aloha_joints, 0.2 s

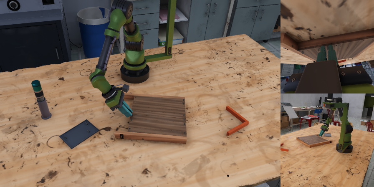R joints 30 32 -12 112 28 70 21, 351 -136 55, 22 52 -82, -92 40 0, 10. Camera 1163 -335 857, -74 23 -64, 30 95 0
[0.516, 0.559, -0.211, 1.954, 0.494, 1.217, 0.359, 0.11]

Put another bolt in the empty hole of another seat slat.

[0.505, 0.543, -0.225, 1.945, 0.468, 1.226, 0.392, 0.11]
